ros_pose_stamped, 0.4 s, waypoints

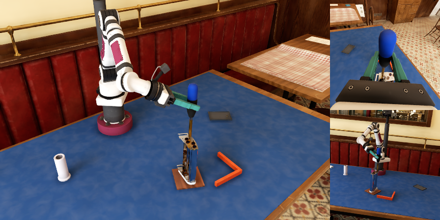R 374 -295 315, 85 29 -45, 32 -95 0, 34. Camera 354 -1134 804, -8 85 -52, 100 9 0
pose: {position: {x: 0.3742, y: -0.2953, z: 0.3145}, orientation: {x: -0.840, y: -0.138, z: -0.518, w: 0.085}}
gripper: {position: 0.0343}

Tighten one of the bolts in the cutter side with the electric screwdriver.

pose: {position: {x: 0.3742, y: -0.2953, z: 0.3134}, orientation: {x: -0.838, y: -0.136, z: -0.522, w: 0.083}}
gripper: {position: 0.0000}
